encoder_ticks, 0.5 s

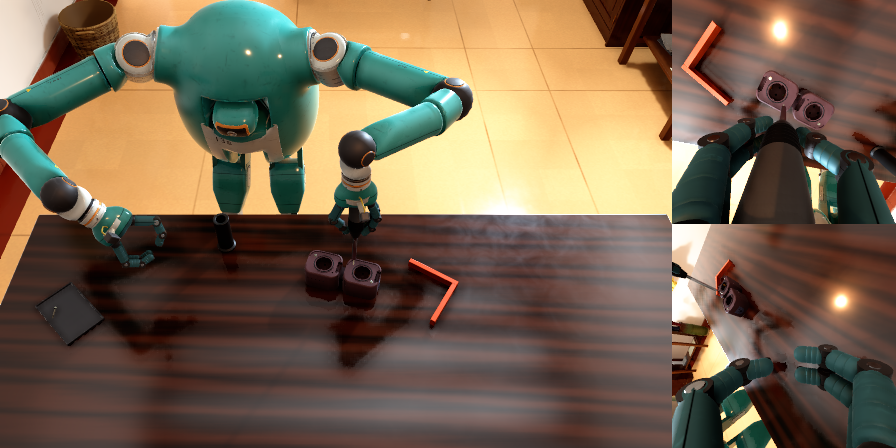R joints 70 74 -47 105 -65 58 -88, 499 -147 911, 6 70 -72, 58 -61 -54, 20, tips 0 -19 130, 12 18 131, -12 18 130. L joints 87 81 -51 111 -83 98 -28, 462 295 960, 1 2 -100, 18 -98 -1, 24, tips 0 20 145, 12 -20 147, -12 -22 147. Torso joints 424. Base. Camera 1255 255 1935, -64 0 -77, -1 100 1
2841,2892,1514,3241,1307,2709,1044,20,0,-19,130,12,18,131,-12,18,130,3034,2974,1469,3310,1099,3165,1725,24,0,20,145,12,-20,147,-12,-22,147,424,0,0,2048

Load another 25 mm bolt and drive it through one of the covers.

2840,2893,1514,3241,1307,2709,1044,19,0,-18,130,12,17,131,-12,17,131,3030,2974,1469,3311,1095,3162,1724,9,0,2,137,12,-7,143,-12,-6,141,424,0,0,2048
